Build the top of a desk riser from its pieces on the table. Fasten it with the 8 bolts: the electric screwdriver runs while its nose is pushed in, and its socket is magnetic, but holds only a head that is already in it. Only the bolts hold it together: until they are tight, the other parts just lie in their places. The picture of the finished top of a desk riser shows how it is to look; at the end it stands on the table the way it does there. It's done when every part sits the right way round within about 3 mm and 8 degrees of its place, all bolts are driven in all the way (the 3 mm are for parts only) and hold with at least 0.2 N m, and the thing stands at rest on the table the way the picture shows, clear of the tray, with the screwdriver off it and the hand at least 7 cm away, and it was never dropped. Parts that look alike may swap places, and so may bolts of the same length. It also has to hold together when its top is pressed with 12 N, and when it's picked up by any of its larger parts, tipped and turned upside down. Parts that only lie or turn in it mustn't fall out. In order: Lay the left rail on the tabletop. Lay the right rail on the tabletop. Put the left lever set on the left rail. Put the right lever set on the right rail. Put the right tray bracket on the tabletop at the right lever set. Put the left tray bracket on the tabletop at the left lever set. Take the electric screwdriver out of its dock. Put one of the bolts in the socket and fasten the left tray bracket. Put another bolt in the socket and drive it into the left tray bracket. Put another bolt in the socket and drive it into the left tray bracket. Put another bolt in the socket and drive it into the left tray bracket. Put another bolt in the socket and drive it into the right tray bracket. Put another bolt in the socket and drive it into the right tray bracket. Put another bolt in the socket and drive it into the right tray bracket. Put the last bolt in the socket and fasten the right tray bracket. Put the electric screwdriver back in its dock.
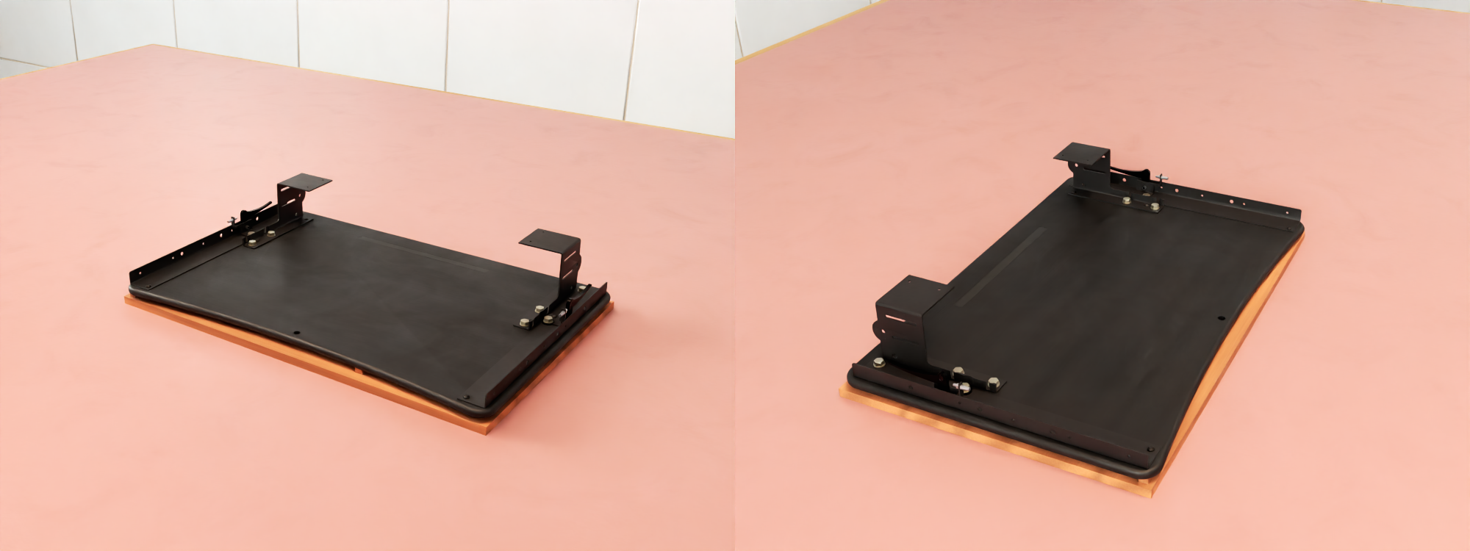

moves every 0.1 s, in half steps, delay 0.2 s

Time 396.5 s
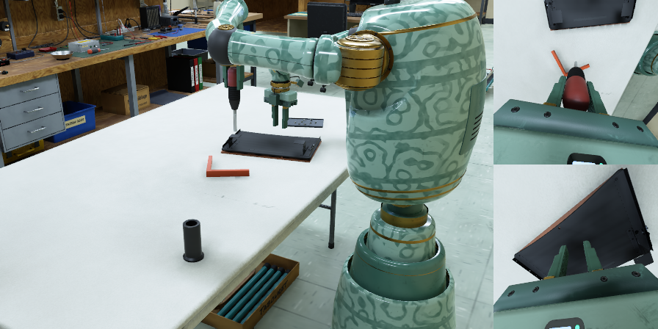C522 R534643693500600500575500434030e603569711 L497593640500600499581500442037e496548568

B507446501
B507449501
B506454501
B505460501
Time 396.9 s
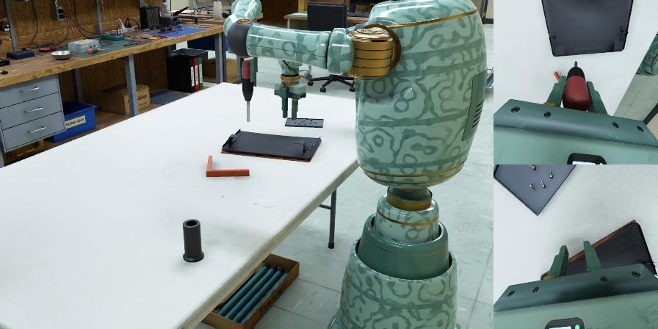C522 R542643713499600500575500434030e612569733 L506593660500600499581500442037e505548590

B504466501
B504472501
B503478500
B502484500
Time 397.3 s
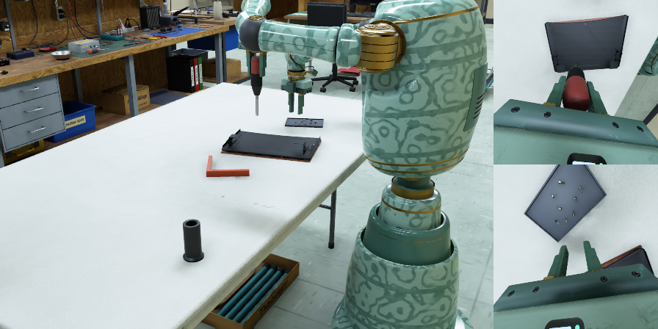C522 R550643730500600500575500434030e619569750 L513593677500600499582500442037e513548606

B501491500
hold
hold
hold
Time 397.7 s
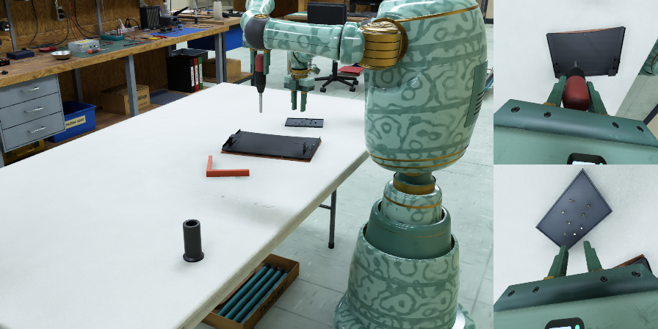C522 R553643738499600500575500434030e622569757 L517593685500600499582500442037e516548613

hold
hold
hold
hold
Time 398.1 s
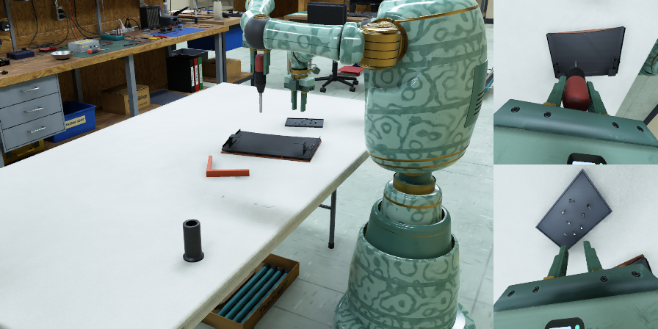C522 R553643738500600500575500434030e622569757 L516593685500600499582500442037e516548613

hold
hold
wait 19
R502498499500498500503
R507500502500490500500
